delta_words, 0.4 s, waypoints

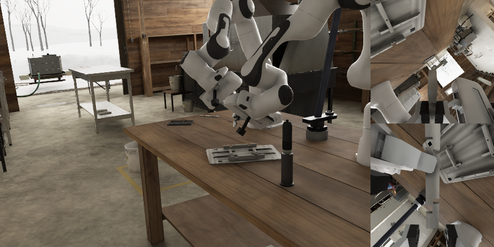R 187 290 1505, 69 72 -3, -61 61 51, 31. L 195 341 1438, -51 42 75, -77 -61 -19, 6. Camera 523, -2 24 97, 100 6 0

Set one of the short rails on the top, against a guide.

R left 28 up 22 away 25 tipaway 5 cw 6 tipleft 1 L right 0 close 6
